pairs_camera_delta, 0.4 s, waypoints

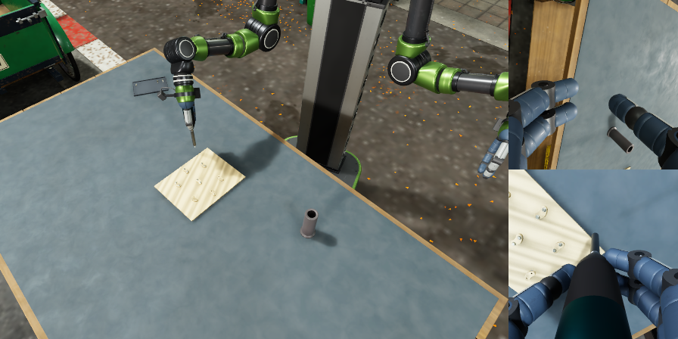R -215 -159 1196, -1 64 77, -14 -76 63, 21, tips 0 -21 145, 12 18 146, -12 18 146. L 613 4 937, -31 88 37, -50 18 -85, 26, tips 0 22 146, 12 -21 147, -12 -21 147. Base. Camera 992, 0 -63 -78

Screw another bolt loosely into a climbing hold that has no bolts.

R: position x=+77 y=+66 z=-55 rotation rx=-0.5 ry=+2.2 rz=+2.4 grip=-15 thumb thumb_x=+0 thumb_y=+20 thumb_z=-7 index index_x=+0 index_y=-17 index_z=-6 middle middle_x=+0 middle_y=-19 middle_z=-8 | L: position x=+0 y=+0 z=+0 rotation rx=+0.0 ry=+0.0 rz=+0.1 grip=+1 thumb thumb_x=+0 thumb_y=+0 thumb_z=+0 index index_x=+0 index_y=+1 index_z=+0 middle middle_x=+0 middle_y=+0 middle_z=+0 | base forward=+0 left=+0 turn_left=+0.0
